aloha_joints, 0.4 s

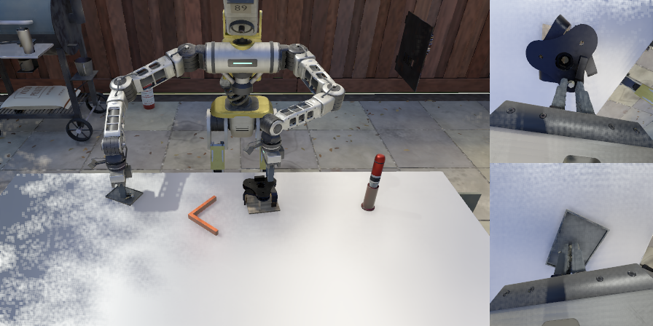R joints 68 57 -83 64 -96 75 86, 494 -446 775, 0 0 -100, -98 -20 0, 5. L joints 80 22 -87 79 -100 88 -26, 504 91 857, 1 1 -100, -99 -13 -1, 17. Torso joints 374. Base. Camera 1594 -27 1685, -82 2 -58, 2 100 1
[1.398, 0.392, -1.514, 1.386, -1.739, 1.534, -0.447, 0.16, 1.186, 0.990, -1.442, 1.113, -1.671, 1.305, 1.499, 0.04, 0.374, 0.000, 0.000, 0.000]

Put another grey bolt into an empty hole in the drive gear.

[1.398, 0.392, -1.514, 1.386, -1.739, 1.534, -0.447, 0.16, 1.204, 1.004, -1.437, 1.135, -1.671, 1.329, 1.507, 0.00, 0.374, 0.000, 0.000, 0.000]
